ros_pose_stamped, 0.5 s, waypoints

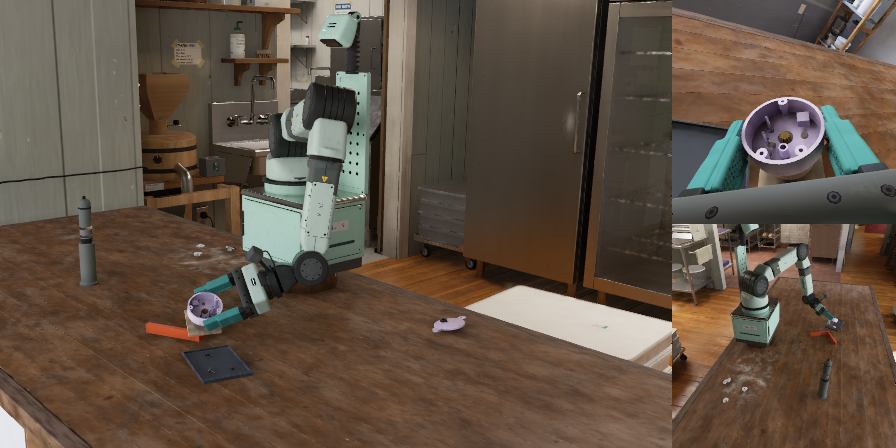R 434 221 88, 80 -50 -34, -25 -79 56, 68. Camera 1214 1442 597, -66 -71 -23, -74 68 1
pose: {position: {x: 0.4336, y: 0.2208, z: 0.0880}, orientation: {x: 0.819, y: 0.032, z: 0.473, w: 0.323}}
gripper: {position: 0.0678}

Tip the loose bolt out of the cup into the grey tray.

pose: {position: {x: 0.4453, y: 0.2592, z: 0.0888}, orientation: {x: 0.791, y: 0.207, z: 0.463, w: 0.342}}
gripper: {position: 0.0581}
